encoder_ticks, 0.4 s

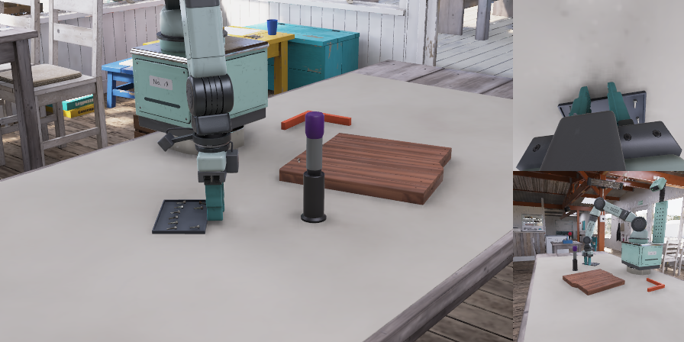R joints 44 58 4 108 -10 14 -71, 341 -315 16, 1 1 -100, 63 -77 0, 30. Camera 1287 -1265 583, -62 70 -34, 75 66 -1
2544,2704,2094,3279,1931,2212,1241,30

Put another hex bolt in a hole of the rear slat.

2566,2704,2086,3284,1920,2211,1229,30
